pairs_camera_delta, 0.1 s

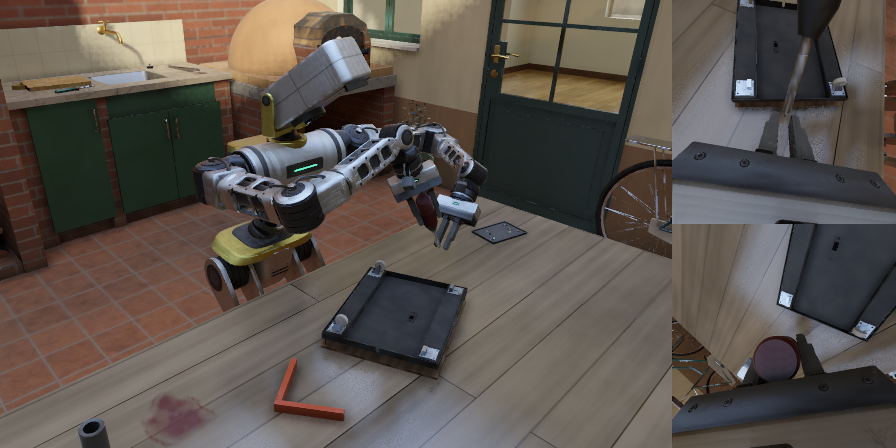R 218 -19 1255, 41 81 41, -91 41 9, 35. L 275 50 1376, -43 88 -19, -79 -27 54, 15. Base. Camera 748, 1 -90 -43

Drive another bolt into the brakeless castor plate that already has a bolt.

R: position x=-3 y=-3 z=-2 rotation rx=+0.0 ry=-0.5 rz=-0.2 grip=-10 | L: position x=+15 y=-7 z=+16 rotation rx=+2.6 ry=-3.3 rz=-0.1 grip=-4 | base forward=+0 left=+0 turn_left=+0.0
